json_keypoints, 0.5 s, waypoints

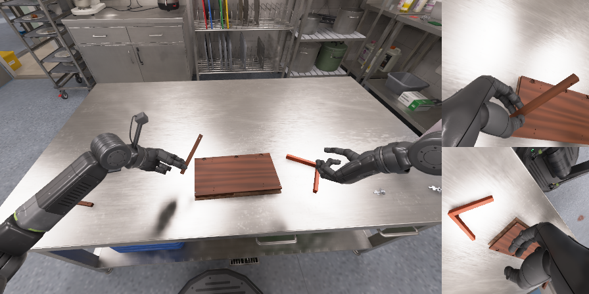R 410 -332 191, 88 29 -37, -45 33 -83, 24, tips 15 28 124, 24 66 125, 6 67 125, -10 40 66, -21 39 60. L 461 96 115, -12 -83 -54, -75 -29 60, 6, tips 16 -36 124, 24 -57 125, 5 -57 125, -10 -43 56, -22 -42 51. Base. Camera 100 -6 601, 67 -4 -74, -6 -100 0
{"right": {"points": [303.9, -366.9, 235.5, 419.8, -339.0, 209.6, 399.9, -324.5, 173.4], "thumb": [15.1, 27.7, 124.4], "index": [23.6, 66.5, 125.5], "middle": [6.2, 66.5, 125.1], "ring": [-9.8, 40.1, 65.9], "little": [-21.5, 38.9, 59.8]}, "left": {"points": [475.3, 196.1, 179.6, 451.4, 92.6, 122.4, 470.6, 99.9, 106.8], "thumb": [15.7, -36.1, 123.8], "index": [23.8, -57.1, 125.1], "middle": [5.3, -56.7, 124.6], "ring": [-10.1, -43.0, 56.0], "little": [-21.8, -41.8, 50.5]}, "base": [0.0, 0.0, 0.000]}

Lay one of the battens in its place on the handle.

{"right": {"points": [317.7, -291.7, 221.6, 430.7, -282.9, 176.5, 409.2, -255.6, 149.4], "thumb": [15.1, 27.8, 124.3], "index": [23.6, 66.7, 125.5], "middle": [6.4, 67.0, 125.3], "ring": [-9.8, 40.2, 65.8], "little": [-21.3, 38.9, 60.0]}, "left": {"points": [454.3, 192.9, 166.5, 437.6, 83.0, 120.1, 450.4, 88.9, 105.8], "thumb": [17.0, -50.1, 118.8], "index": [22.1, -49.8, 122.5], "middle": [5.7, -49.9, 121.2], "ring": [-9.8, -43.4, 55.6], "little": [-21.5, -41.8, 50.5]}}
